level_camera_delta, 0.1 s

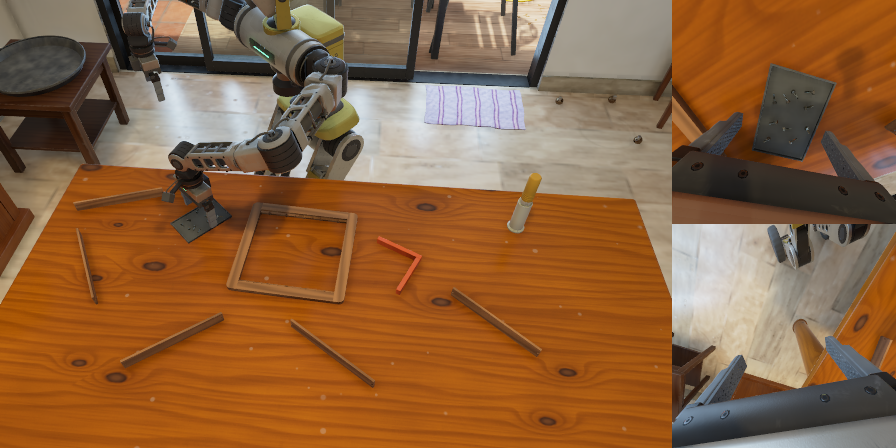R -561 987 1379, 0 100 0, 51 0 -86, 110. L -383 1124 986, 0 100 -1, -70 1 71, 110. Base. Camera 1171, 0 77 64, 100 0 0

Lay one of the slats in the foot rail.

R500501500500500500500 L524487469497482497500
